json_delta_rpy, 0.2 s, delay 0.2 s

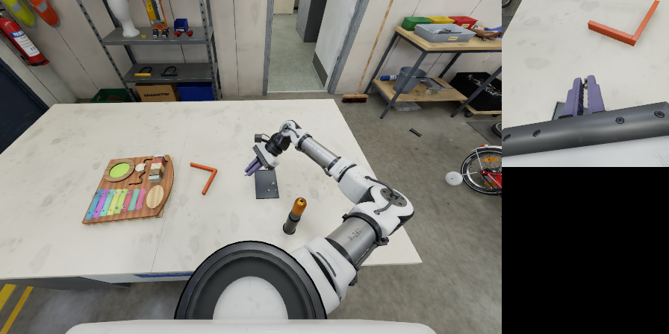R 686 7 92, -30 68 -67, 91 41 1, 8. Base. Head 0 52. Camera 245 0 685, 62 0 -79, 0 -100 0

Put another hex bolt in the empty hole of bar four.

{"arm": {"position": {"x": 2.8, "y": 42.7, "z": 11.0}, "rotation": {"roll": -4.8, "pitch": -2.9, "yaw": 5.6}, "grip": 0.05}}
